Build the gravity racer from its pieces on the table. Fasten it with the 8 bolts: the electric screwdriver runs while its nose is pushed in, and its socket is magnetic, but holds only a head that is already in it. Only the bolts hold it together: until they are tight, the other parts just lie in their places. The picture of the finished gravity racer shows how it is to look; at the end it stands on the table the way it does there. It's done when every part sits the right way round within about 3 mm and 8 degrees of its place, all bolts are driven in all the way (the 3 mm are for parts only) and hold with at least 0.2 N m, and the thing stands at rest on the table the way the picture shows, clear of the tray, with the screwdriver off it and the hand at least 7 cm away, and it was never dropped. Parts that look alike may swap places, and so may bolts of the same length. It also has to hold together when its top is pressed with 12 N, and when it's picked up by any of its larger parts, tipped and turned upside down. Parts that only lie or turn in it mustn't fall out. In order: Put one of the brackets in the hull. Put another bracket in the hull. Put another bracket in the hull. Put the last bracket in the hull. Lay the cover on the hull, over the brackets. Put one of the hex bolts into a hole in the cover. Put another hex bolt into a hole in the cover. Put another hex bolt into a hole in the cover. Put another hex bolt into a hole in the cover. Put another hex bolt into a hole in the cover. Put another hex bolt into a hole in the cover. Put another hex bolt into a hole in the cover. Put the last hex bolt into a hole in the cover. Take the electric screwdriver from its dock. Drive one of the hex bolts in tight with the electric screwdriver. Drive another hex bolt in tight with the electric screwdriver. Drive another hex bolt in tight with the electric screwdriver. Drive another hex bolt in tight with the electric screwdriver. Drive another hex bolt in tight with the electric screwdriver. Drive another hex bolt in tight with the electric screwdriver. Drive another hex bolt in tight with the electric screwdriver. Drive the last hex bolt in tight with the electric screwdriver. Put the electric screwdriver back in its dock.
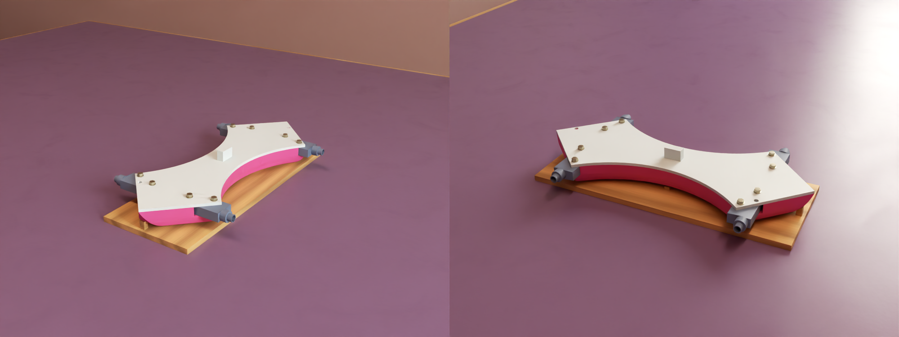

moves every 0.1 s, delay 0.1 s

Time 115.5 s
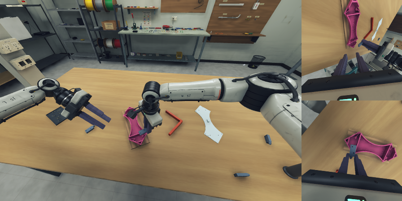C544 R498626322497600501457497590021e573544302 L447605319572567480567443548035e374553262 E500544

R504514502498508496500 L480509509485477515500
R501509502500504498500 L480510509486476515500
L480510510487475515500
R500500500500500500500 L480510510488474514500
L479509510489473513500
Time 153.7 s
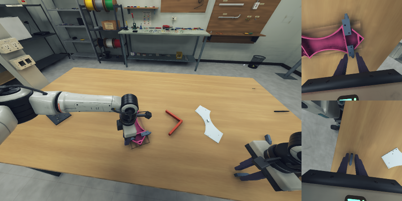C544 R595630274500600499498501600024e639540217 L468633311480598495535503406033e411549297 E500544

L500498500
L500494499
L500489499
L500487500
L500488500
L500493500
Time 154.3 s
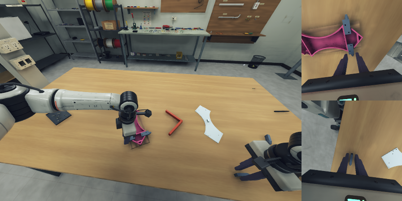C544 R595630274500600499498501600024e639540217 L468628311480598495535503406033e411546297 E500544

Le502495501
hold
hold
hold
hold
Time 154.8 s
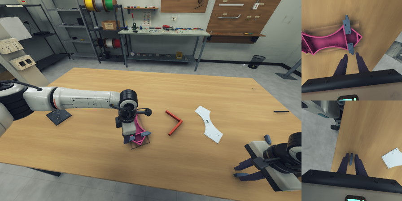C543 R595625274500600499498501600024e638534217 L468622311480598495535503406033e410540297 E500544

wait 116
R500501500
R500505500
R501510500
R500514501
R499515501501500500500
R500512500
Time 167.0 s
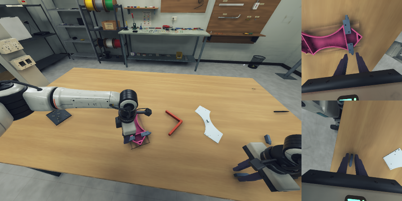C544 R595635274500600499498501600024e639540220 L468628311480598495535503406033e411545297 E500544

R500507500
R500504500
hold
hold
R500500500500500500476
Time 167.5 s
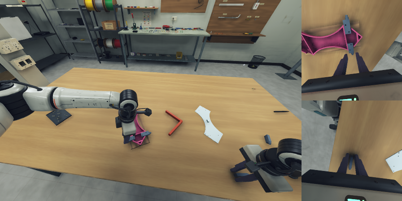C544 R595638274500600499498501600024e639540221 L468628311480598495535503406033e411545297 E500544

hold
hold
hold
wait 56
R500497500 L501497500500499500500
R499493500 L501492500500498500500
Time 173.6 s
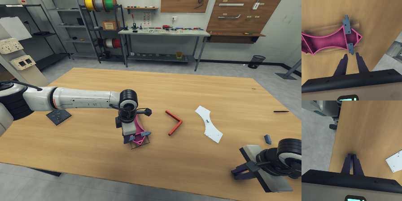C544 R595638274500600499498501600010e639540220 L468627311480598495536503407033e411545297 E500544

R497486501499502501500e499503494 L504484500501494498503
R493476504498505504500 L509475500502488495500
R486471509495510509500 L517471500503480492500
R477472516492515513500 L527472501503474490500
R468476523490518515500 L534476501501471489500
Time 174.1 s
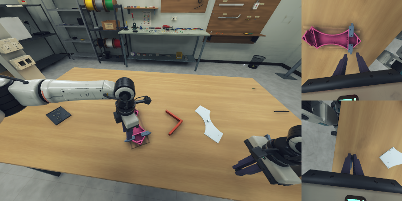C544 R591626277490599495510506599010e639540219 L474615311490599495557502418036e409541296 E500544

R462480529489520516500 L539480500500470488500
R459484531487520516500 L542482500499470488500
R458486530486520516500e494495545 L543482500498470489500
R457487530485519515500 L544483501496470489500
R457488531483519515500 L544484501495471488500
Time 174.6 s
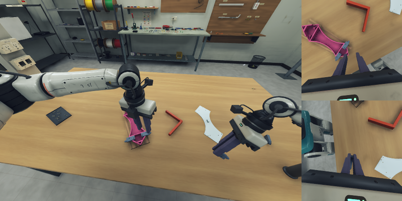C543 R567611295455587479541541582010e636533247 L499598311517598495593482468036e414535299 E500544

R457490532482518514500e484502543 L544485501494471487500
R458490532481517514500 L544485501492471488500
R458490531480515513500 L542490500491473488500
R458489531479514512500e476512539 L540498499491476489500
R458489529479513511500 L532503500492481491500e511512503
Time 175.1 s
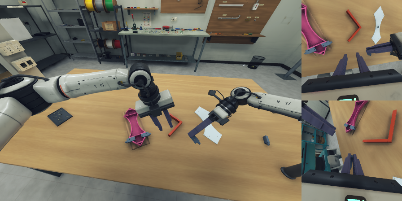C544 R545608307429564469546575548010e627539262 L520595307539592496591462518036e419539296 E500544

R459489525480511510500 L521506499495488494500
R465493517484508508500 L512504499498494497500
R475498509490505505500e485507514
R486501504495503503500
hold
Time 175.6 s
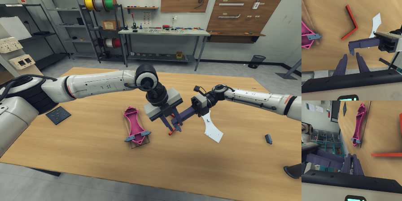C544 R527607321416542465539591516010e614548282 L530599311546589497584458535036e424545301 E500544

L500500500
hold
hold
hold
R500500500
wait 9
L500501500
L501504500
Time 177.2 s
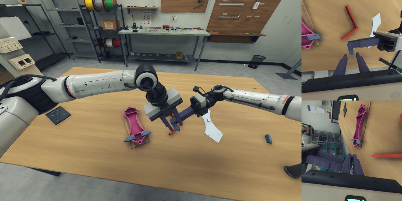C544 R527606321416542465539591516010e614548282 L530599311546589497584458534036e424545301 E500544

L503509499
L506513498
L507515499
L506512500
L504507500
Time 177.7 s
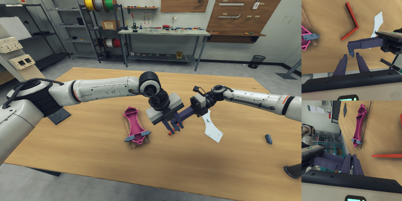C544 R527606321416542465539591516010e614548282 L532605311546589497584458534036e427548301 E500544

L502503500
hold
hold
L500500500499500500477
hold
hold
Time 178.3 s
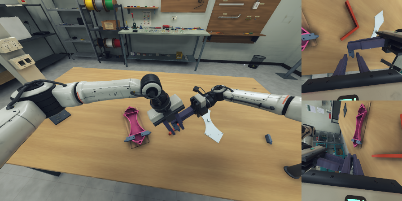C544 R527606321416542465539591516010e614548282 L533606311546589496584458535034e427549301 E500544

hold
hold
hold
hold
L500500500500500500490
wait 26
R500500500500500500514
hold
hold
hold
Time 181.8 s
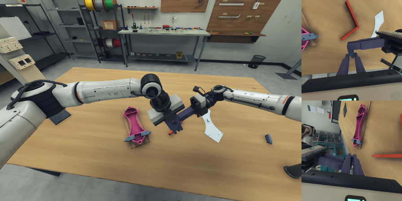C544 R527606321416542465539591516024e614548282 L533606311546589496584458535021e427549301 E500544

hold
L500500500
R502499501 L498501499
R505498502 L495503498
R510496503 L488506497499497501500
R517493506 L479509497497493502500
R525491508500501497500 L471512503495487503500
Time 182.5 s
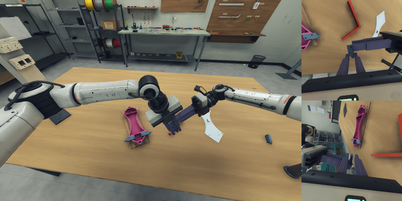C544 R531605322416542465539591516024e615547281 L529608310545589497583459538021e422550300 E500544

R533491509499502494500 L467513514493481504500
R540493508498503491500 L467511525491478505500
R546498505497504488500 L469508534490476505500
R549503501497505486500 L471506539491474505500
R550507499497505485500e511485488 L472505540492474506500
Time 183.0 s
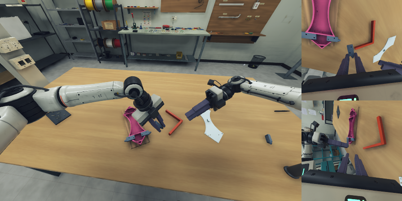C544 R552602326422554469554584510024e621541276 L511614322539592499563474573021e414550297 E500544

R551508498497505485500 L473504540493474505500
R552509497498506485500 L474505542493473505500
R553509496498506485500 L475505542493473505500
R553509497498506486500 L476505540494474504500
R552510498499507486500 L475508540495473504500
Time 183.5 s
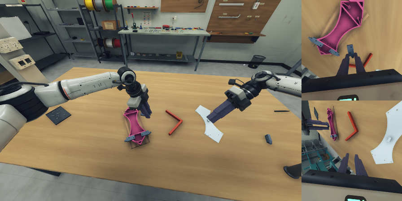C544 R578606324435571474574567500024e625537270 L498616343531595502524490596021e415549298 E500544

R551510497499507485500e507492489 L475510540495473504500
R552510497499507485500 L478513536496474504500
R553510497500508486500 L482520530497477504500
R553510497501508486500 L488523522498482503500
R553508498501508486500 L494518512499488502500
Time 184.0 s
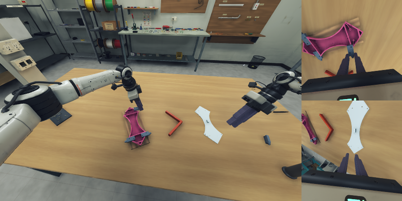C543 R610609323455587481589543486024e630531262 L484621365521598505472501596021e426547301 E500544

R553508498501508487500 L498512505500494501500
R552509497501509487500
R551510497502509487500
R551510498503509487500
R551511498502509487500
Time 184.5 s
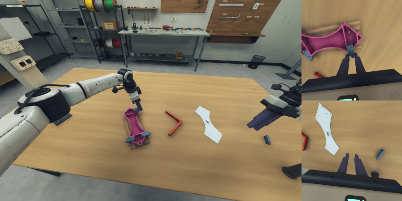C543 R636612321473596489593523473024e631531259 L483625367520598507464501593021e427548301 E500544

R550511499503509487500
R546514500504509487500
R540520498504508489500
R529522498503506491500
R516519498502504494500
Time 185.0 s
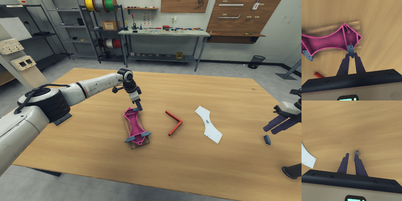C543 R662620320494600497591504458024e632533258 L483625367520598507465501594021e427548301 E500544

R507512499501502497500
R502505499
R500501500
R500500500
hold
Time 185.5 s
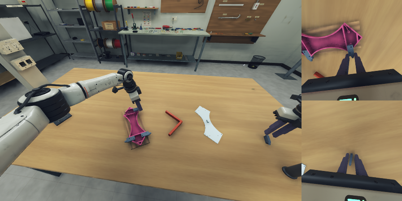C543 R667626319500600499589500455024e632535257 L483625367520598507465501594021e427548301 E500544

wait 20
L499502500
L499505500
L498507501
L499507500
L500506499
L501505498
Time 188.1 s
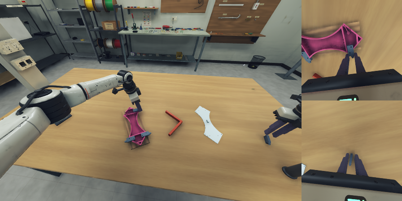C543 R667626319500600499589500455024e632535257 L482628367520598507465501593021e427549300 E500544

hold
L501501499
hold
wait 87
L501501500
hold
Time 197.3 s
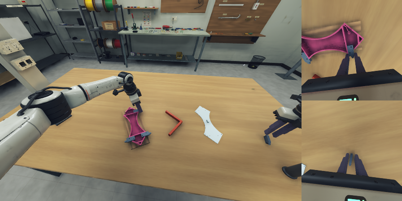C543 R667626319500600499589500455024e632535257 L483629366520598507465501594021e427550300 E500544

hold
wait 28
L500500500500500500515
L500500500500500500512
hold
hold
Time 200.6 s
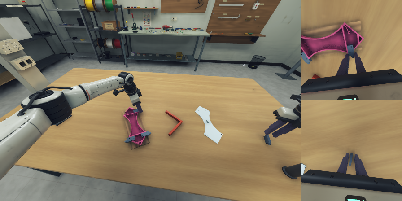C543 R667626319500600499589500455024e632535257 L483629366519598507465501594032e428550300 E500544

hold
L500496500
L500490500
L500487500
L500487500
L501490500
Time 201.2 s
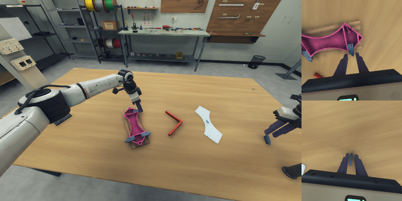C543 R667626319500600499589500455024e632535257 L483626366519598507465501594033e427548301 E500544

hold
hold
hold
L500500500
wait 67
R500502500
R500506500
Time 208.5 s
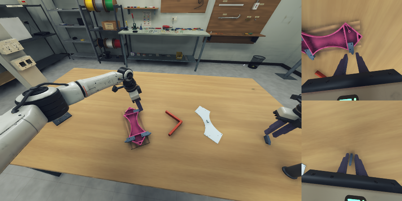C543 R667626319500600499589500455024e632535258 L483623366519598507465501594033e427547301 E500544

R499510499
R498514499
R498515500501500500500
R499511500
R500507500
